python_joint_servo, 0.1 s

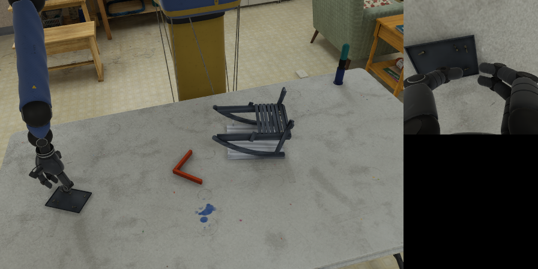R joints 85 54 -126 64 -55 8 -125, 765 -744 35, -2 -12 -99, -65 -75 10, 30, tips 0 -27 159, 15 25 160, -15 26 161. Torso joints 846. Base. Camera 1747 -315 1038, -74 11 -66, 21 98 -7
arm.servo_j([1.488, 0.949, -2.203, 1.111, -0.963, 0.137, -2.176])
arm.gripper.move(0.030)
arm.move_thumb(0.000, -0.027, 0.159)
arm.move_index(0.015, 0.025, 0.160)
arm.move_middle(-0.015, 0.026, 0.161)
torso.move(0.846)
base.move(0.000, 0.000, 0.000)

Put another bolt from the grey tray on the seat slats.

arm.servo_j([1.485, 0.942, -2.204, 1.094, -0.962, 0.144, -2.182])
arm.gripper.move(0.031)
